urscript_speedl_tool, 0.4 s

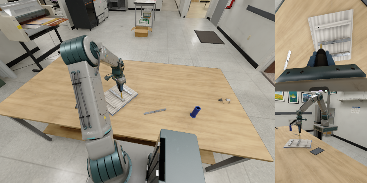R -137 616 617, 0 100 0, -69 0 72, 29. Base. Head -80 47. Camera 785, 0 73 68, 100 0 0

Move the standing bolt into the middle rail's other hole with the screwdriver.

speedl(in_tool([-0.001, 0.001, 0.010, 0.00, 0.00, 0.00]), a=5)
rq_move(210)
set_base([0.000, 0.000, 0.000])
set_head([0.00, 0.00])
